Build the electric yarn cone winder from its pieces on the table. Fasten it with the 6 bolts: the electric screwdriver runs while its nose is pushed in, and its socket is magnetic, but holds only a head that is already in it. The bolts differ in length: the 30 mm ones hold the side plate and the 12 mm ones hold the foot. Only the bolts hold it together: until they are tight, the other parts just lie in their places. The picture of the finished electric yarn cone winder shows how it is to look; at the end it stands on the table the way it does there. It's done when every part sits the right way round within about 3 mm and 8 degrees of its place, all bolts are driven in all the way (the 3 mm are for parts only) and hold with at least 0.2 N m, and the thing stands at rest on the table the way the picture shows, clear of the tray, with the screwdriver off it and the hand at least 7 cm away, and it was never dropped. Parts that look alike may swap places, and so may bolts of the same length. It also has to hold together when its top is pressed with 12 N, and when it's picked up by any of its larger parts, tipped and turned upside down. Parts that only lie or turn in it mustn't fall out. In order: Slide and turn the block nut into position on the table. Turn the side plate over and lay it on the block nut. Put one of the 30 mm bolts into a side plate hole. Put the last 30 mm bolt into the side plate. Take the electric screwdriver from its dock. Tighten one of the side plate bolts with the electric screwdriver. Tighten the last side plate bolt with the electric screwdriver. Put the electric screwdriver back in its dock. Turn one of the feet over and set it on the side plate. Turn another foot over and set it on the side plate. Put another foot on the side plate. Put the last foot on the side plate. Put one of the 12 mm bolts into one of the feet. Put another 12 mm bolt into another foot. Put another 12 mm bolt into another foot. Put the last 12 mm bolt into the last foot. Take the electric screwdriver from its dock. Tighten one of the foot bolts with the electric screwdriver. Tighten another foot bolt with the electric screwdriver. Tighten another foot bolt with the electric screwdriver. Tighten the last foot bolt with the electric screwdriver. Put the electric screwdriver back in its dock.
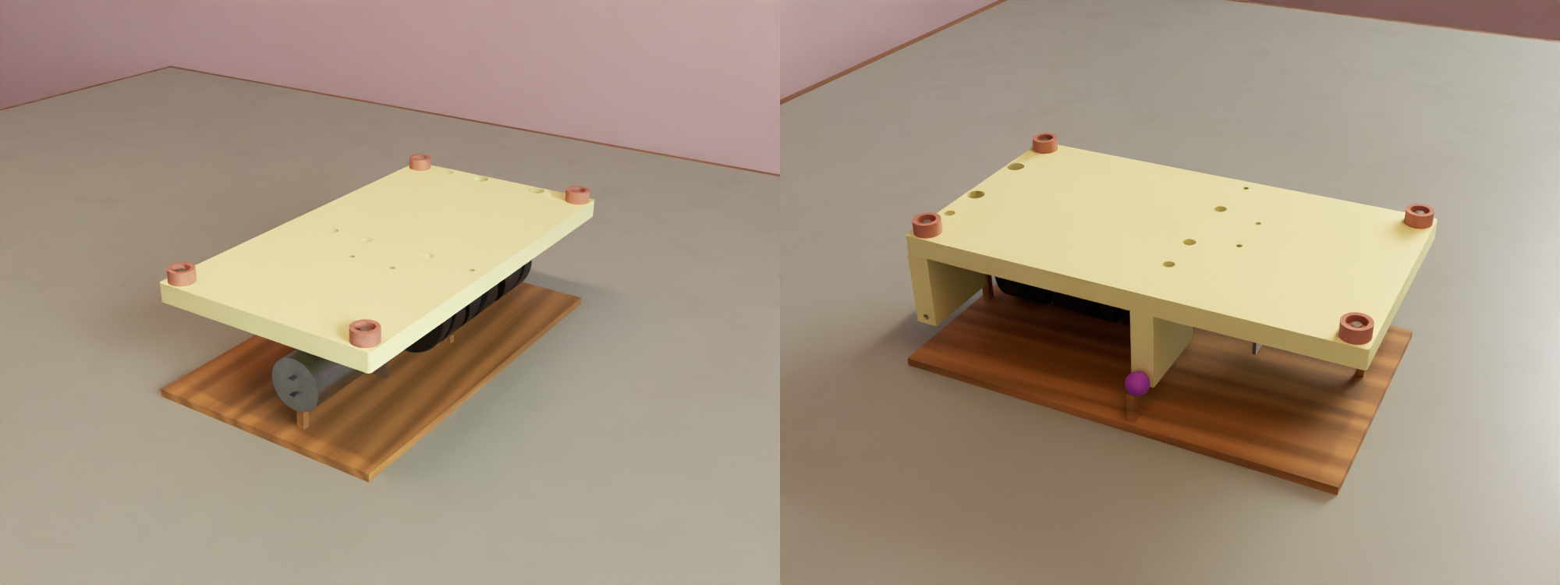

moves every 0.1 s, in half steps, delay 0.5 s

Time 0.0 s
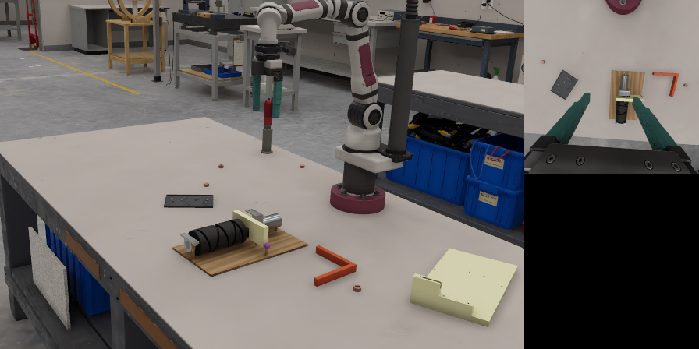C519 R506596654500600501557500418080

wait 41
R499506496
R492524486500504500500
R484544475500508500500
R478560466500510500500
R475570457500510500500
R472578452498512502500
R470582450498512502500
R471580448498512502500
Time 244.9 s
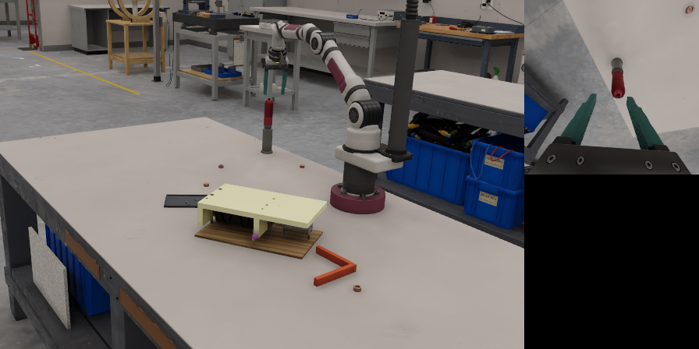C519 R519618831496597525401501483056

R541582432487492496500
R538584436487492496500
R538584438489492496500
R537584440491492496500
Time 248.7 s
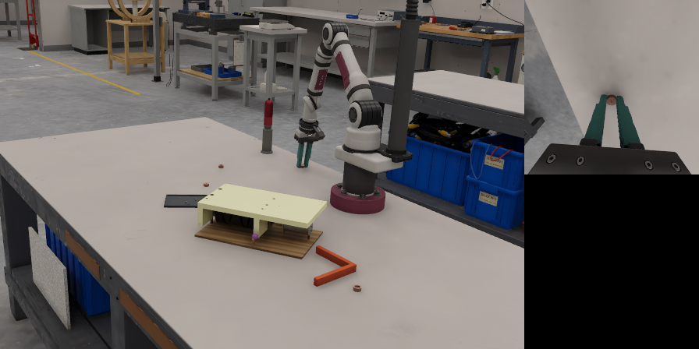C519 R544676790493598516408500461018

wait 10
R498492498498500500500
R497478493
R491466480492500499500
R482462462486502498500
R474464440479504494500
R465468421473506493500
R460470407467506494500
R457470401463506493500
R455472398463506493500
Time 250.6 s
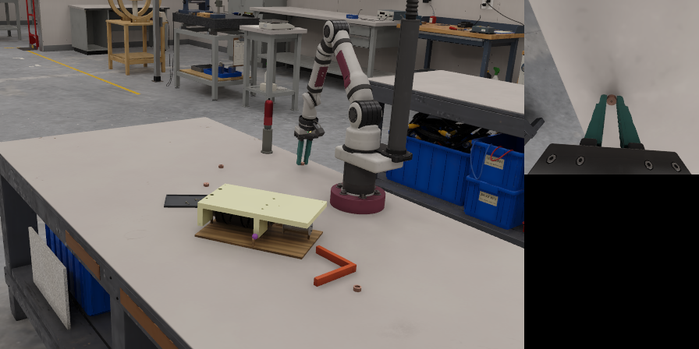C519 R542671787494599513408499462018

R454474396463506493500
R454476394463506493500
R456476393460506495500
R454476392460506495500
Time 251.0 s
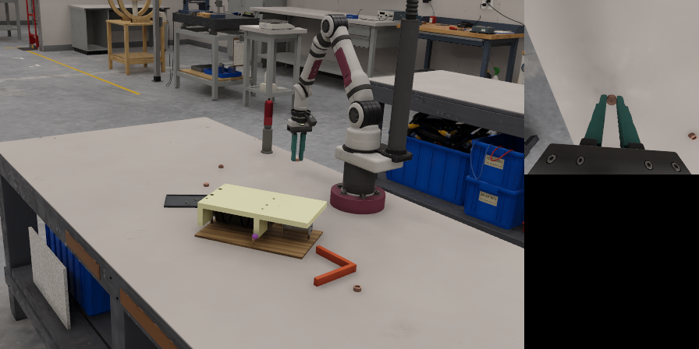C519 R535665771499600495406497466018

R452474394463506493500
R452476394463506493500
R452478392463508493500
R452478394461508493500
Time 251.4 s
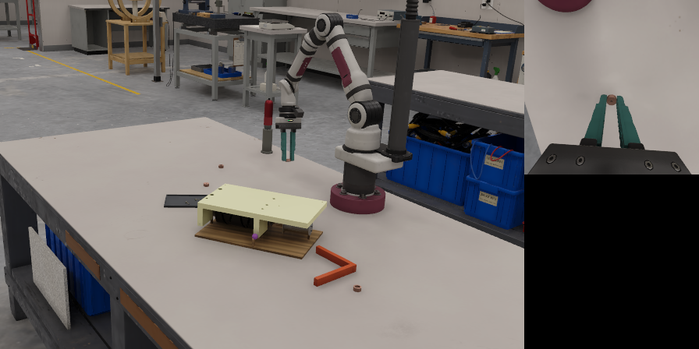C519 R526659750504596471404495471018

R450478395461508493500
R449480397462508495500
R451482398462508495500
R453482398463508493500
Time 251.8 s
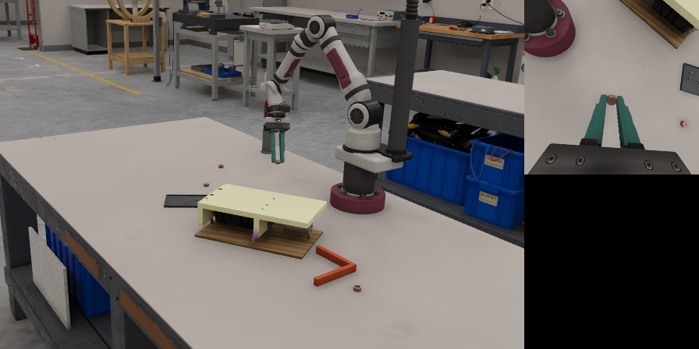C519 R517654728508585448403494476018

R455484398463508493500
R454484396461508493500
R451486398461508493500
R453488402463508493500
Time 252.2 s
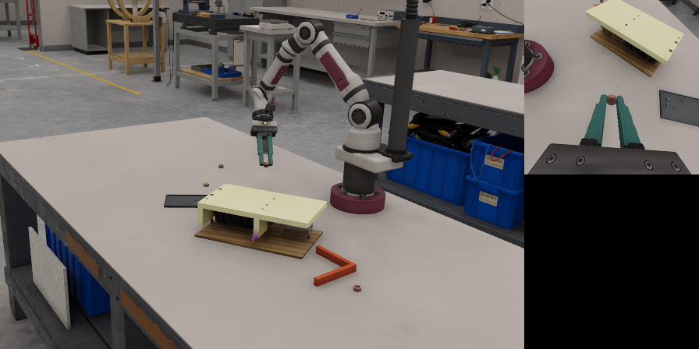C519 R506650707509569428402494482018

R454490404465510494500
R457496413467510494500
R463504424472508495500
R473512444478506496500
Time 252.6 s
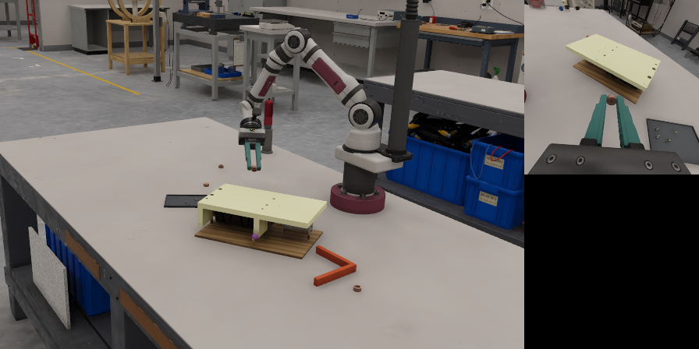C519 R497647686509548413401496487018

R482520464486504498500
R491522482
R495520493498502500500
R498514500
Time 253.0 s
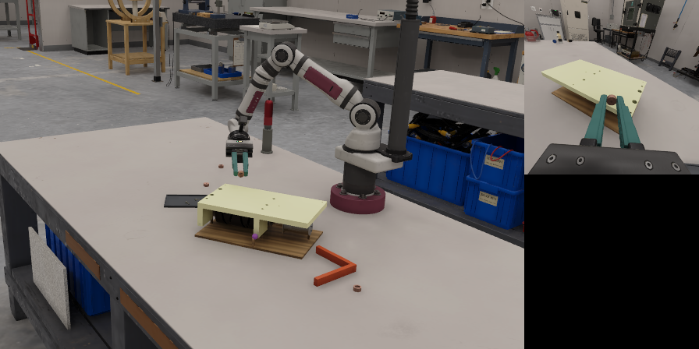C519 R488645667507526404400499492018

hold
R500502500
hold
hold
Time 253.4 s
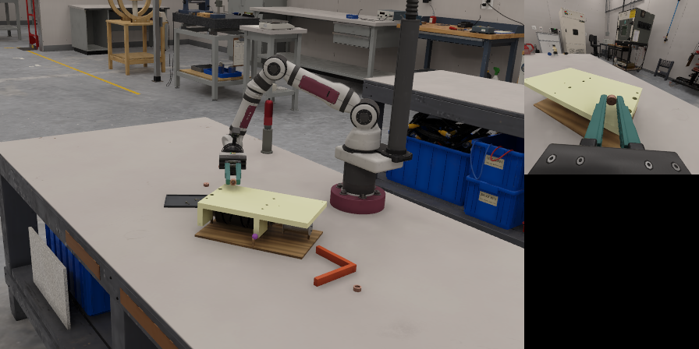C519 R485649660505517402400500494018

hold
hold
hold
hold
hold
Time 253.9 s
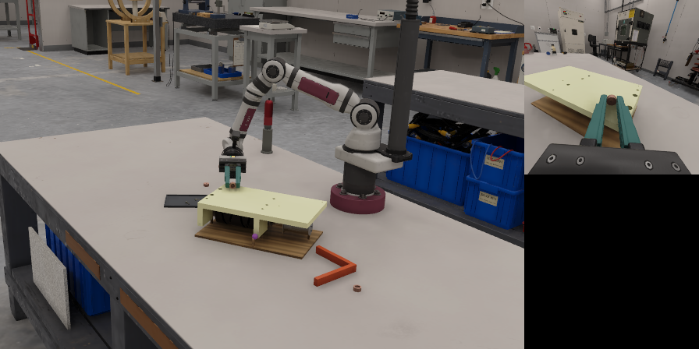C519 R485650660505517402400500495018

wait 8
R500502500
R500504500
R500504500
hold
hold
hold
hold
hold
R500500500500500500514
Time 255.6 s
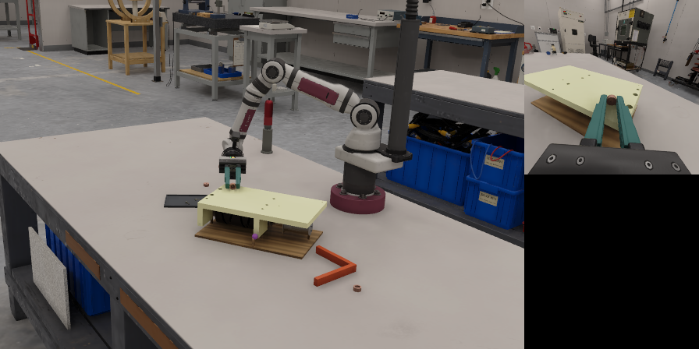C519 R485651660505517402400500495018

R500500500500500500513
hold
hold
hold
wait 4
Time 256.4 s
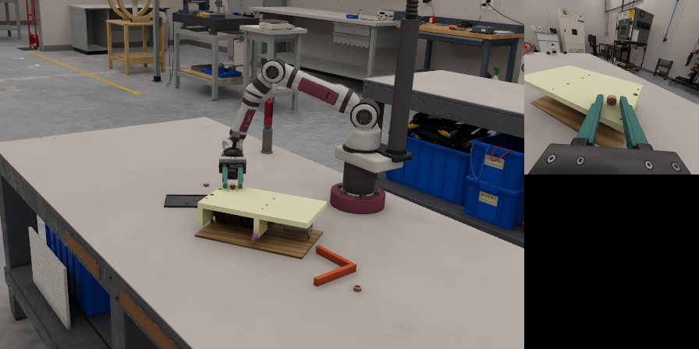C519 R485651660505517402400500495031

hold
R500500500506500501500
R500500500514500501500
R500500500524500500500
R500500498530500501500
R500500498534500502500
R500498498536500502500
R500498500536500502500
R500498500536500502500
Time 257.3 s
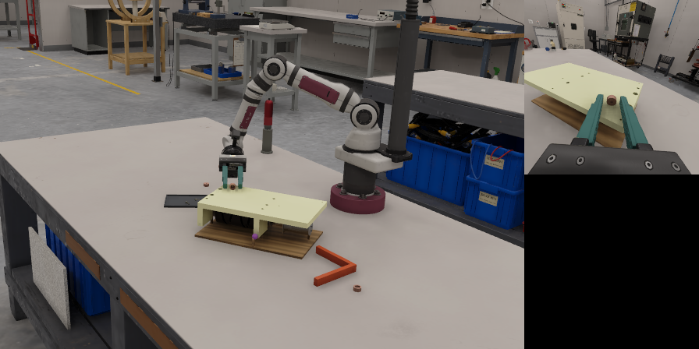C519 R485651660505529404400500495031

R500500500538500501500
R500500498538500501500
R500500498538500503500
R500500500536500502500
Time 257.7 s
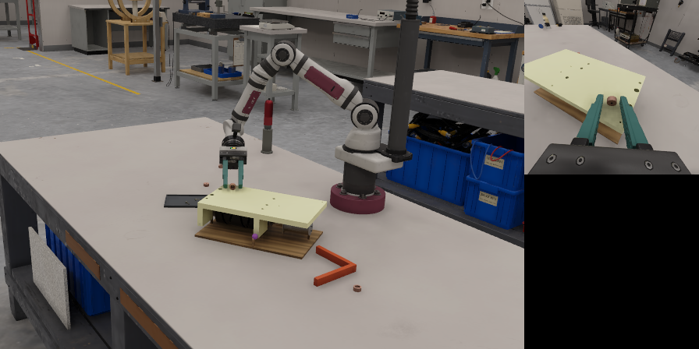C519 R485651660504550413400500495031

R500500500536500502500
R500500498536500500500
R501500496538500501500
R498502498538500503500
